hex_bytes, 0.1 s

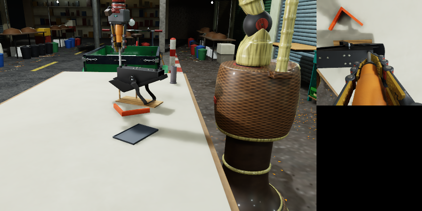R -183 137 1279, 0 100 1, -91 -1 42, 25. Base. Camera 400, 0 31 95, 100 -1 0

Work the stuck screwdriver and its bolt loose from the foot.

7FD7F7822800800800F20800800800
